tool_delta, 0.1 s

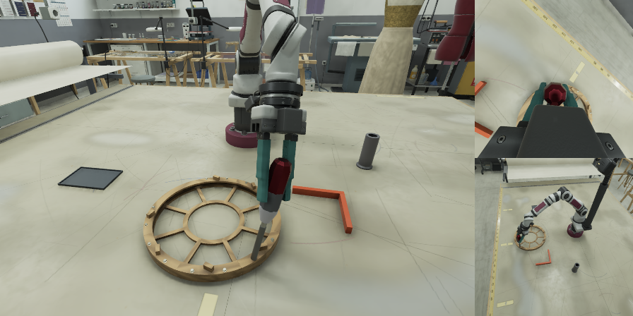R 57 249 321, -6 90 -43, -92 -22 -33, 32. Camera 418, 0 49 87, 100 1 0

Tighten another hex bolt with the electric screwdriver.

R499483499490499495469
